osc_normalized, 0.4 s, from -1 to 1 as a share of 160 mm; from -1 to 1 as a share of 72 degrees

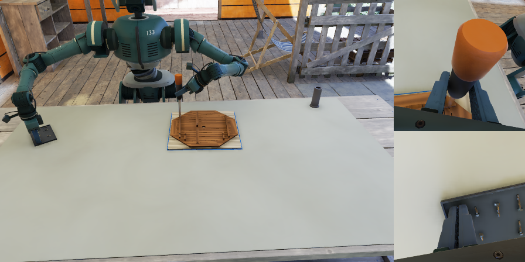R 465 -454 16, 0 1 -100, -85 -52 0, 2. L 323 190 160, -28 -76 -59, -94 35 0, 29. Base. Camera 1610 221 793, -83 3 -55, 5 100 -1

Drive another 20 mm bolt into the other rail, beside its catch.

[0.000, 0.000, 0.000, 0.000, 0.000, 0.000, 1.00, 0.000, 0.000, 0.000, 0.000, 0.000, 0.000, 1.00, 0.000, 0.000, 0.000]
